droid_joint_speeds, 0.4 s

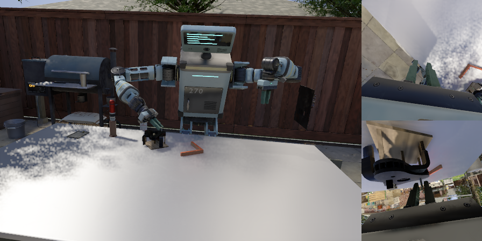R joints 100 80 -102 117 -49 21 114, 459 -263 101, 40 73 -55, -87 49 2, 13. L joints 129 67 -86 118 102 -101 84, 423 323 271, 0 0 -100, 52 -86 0, 22. Torso joints 406. Base. Camera 1757 -139 522, -96 0 -28, -2 100 5

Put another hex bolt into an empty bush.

[-0.04, -0.01, 0.01, -0.02, 0.04, -0.01, -0.06, 1.00, 0.00, 0.00, 0.00, 0.00, 0.00, 0.00, 0.00, 0.80, 0.000, 0.000, 0.000, 0.000]
